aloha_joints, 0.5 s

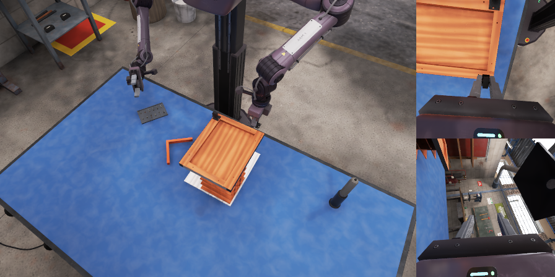R joints 3 36 -51 74 31 51 134, 493 -135 268, 71 64 29, -22 -19 96, 53. L joints 67 85 -92 107 -64 -8 24, 367 410 262, 3 -4 -100, -100 -6 -3, 17. Torso joints 939. Base. Camera 1048 670 1186, -45 -34 -83, -55 83 -4
[1.168, 1.480, -1.603, 1.874, -1.118, -0.131, 0.417, 0.15, 0.047, 0.625, -0.885, 1.284, 0.537, 0.884, 2.339, 0.49, 0.939, 0.000, 0.000, 0.000]

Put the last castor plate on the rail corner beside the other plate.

[1.163, 1.471, -1.603, 1.848, -1.152, -0.154, 0.393, 0.00, 0.047, 0.625, -0.885, 1.284, 0.537, 0.884, 2.339, 0.49, 0.939, 0.000, 0.000, 0.000]
